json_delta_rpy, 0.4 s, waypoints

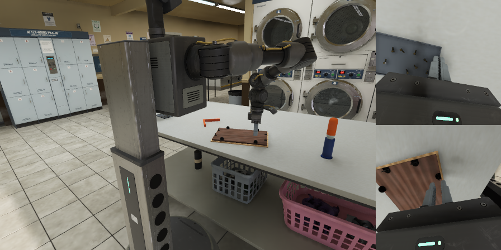R 483 -244 75, 0 1 -100, -94 -34 -1, 14. L 611 574 18, 33 -5 -94, -15 -99 0, 3. Base. Camera -520 -654 492, 70 63 -32, 66 -75 -5

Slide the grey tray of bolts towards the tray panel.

{"right": {"position": {"x": 0.0, "y": 0.1, "z": 0.0}, "rotation": {"roll": 0.0, "pitch": 0.1, "yaw": 0.0}}, "left": {"position": {"x": -29.6, "y": -116.5, "z": 1.8}, "rotation": {"roll": -0.1, "pitch": -0.1, "yaw": 0.1}, "grip": 0.00}}
